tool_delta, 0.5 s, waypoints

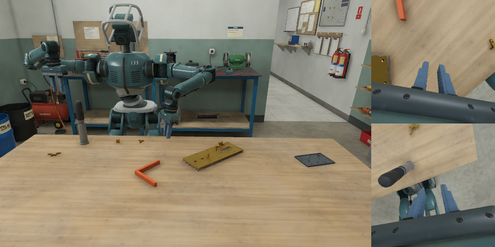R -658 301 1251, 0 100 0, -98 0 18, 32. L -90 497 1110, -14 99 -8, -48 0 88, 20. Base. Camera 1347, 0 37 93, 100 0 0

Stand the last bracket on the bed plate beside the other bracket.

R500500500 L530532508482520567500 B500500500
